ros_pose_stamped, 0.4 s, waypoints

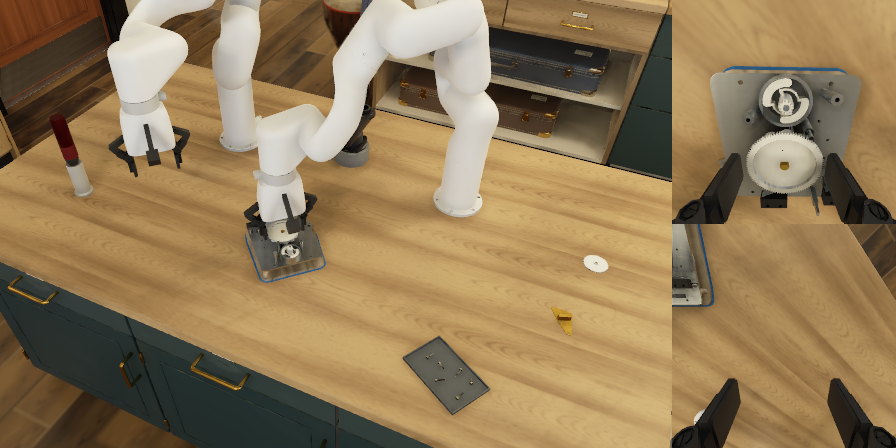R 470 -270 964, 0 0 -100, 71 -71 0, 85. L 407 7 833, 0 -1 -100, 72 -70 0, 81. Camera 1240 533 1739, -67 -31 -68, -43 90 0
right_pose: {position: {x: 0.4696, y: -0.2696, z: 0.9642}, orientation: {x: 0.924, y: 0.382, z: 0.001, w: 0.002}}
right_gripper: {position: 0.0855}
left_pose: {position: {x: 0.4067, y: 0.0075, z: 0.8328}, orientation: {x: 0.921, y: 0.389, z: -0.003, w: 0.002}}
left_gripper: {position: 0.0811}

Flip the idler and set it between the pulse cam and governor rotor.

left_pose: {position: {x: 0.4084, y: 0.0097, z: 0.8599}, orientation: {x: 0.921, y: 0.390, z: -0.003, w: 0.002}}
